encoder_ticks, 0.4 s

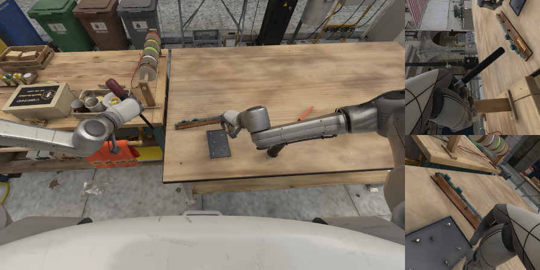R joints 58 53 -99 117 11 -47 82, 543 -111 41, 0 0 -100, 86 51 0, 2, tips 18 37 122, 19 64 124, 7 47 80, -11 44 71. L joints 64 77 -114 127 -40 -57 70, 562 280 186, 74 34 -58, -52 84 -17, 0, tips 23 -69 112, 22 -45 68, 6 -43 69, -10 -41 63. Torso joints 757. Base. Head 0 58. Camera 124 2 681, 53 0 -85, 0 -100 0
2708,2649,918,3377,2177,1509,2982,2,18,37,122,19,64,124,7,47,80,-11,44,71,2779,2927,748,3498,1596,1398,2839,0,23,-69,112,22,-45,68,6,-43,69,-10,-41,63,757,0,0,2048,2048,2709

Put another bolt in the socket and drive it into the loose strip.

2713,2650,915,3379,2180,1508,2984,2,17,37,122,19,64,124,7,47,80,-11,44,71,2766,2877,792,3398,1538,1579,3039,0,24,-71,111,21,-44,68,6,-46,68,-11,-42,62,756,0,0,2048,2048,2708
